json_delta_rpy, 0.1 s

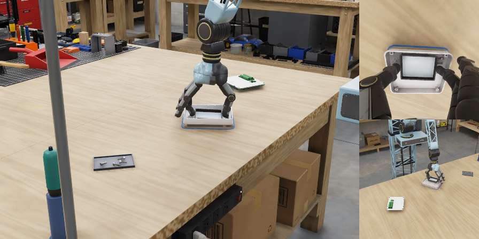R 683 22 46, 5 0 -100, 81 59 4, 89, tips 0 -59 176, 30 100 174, 0 53 178, -30 100 174. Camera -187 1253 602, 59 -72 -36, -78 -63 -1

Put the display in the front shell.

{"arm": {"position": {"x": -1.5, "y": -0.4, "z": -0.5}, "grip": 0.49}}
